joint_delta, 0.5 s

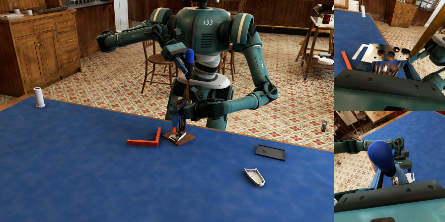R joints 78 32 -71 124 74 -58 18, 379 68 314, 21 74 -64, 96 -26 1, 34. L joints 36 30 -44 83 -66 83 -84, 406 46 137, -38 -86 -34, -92 40 0, 75. Torso joints 403. Base. Camera 1423 457 670, -81 -37 -44, -42 91 1

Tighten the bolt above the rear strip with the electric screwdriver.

R497499497502493501503466 L500500500500500500500498 B500500500
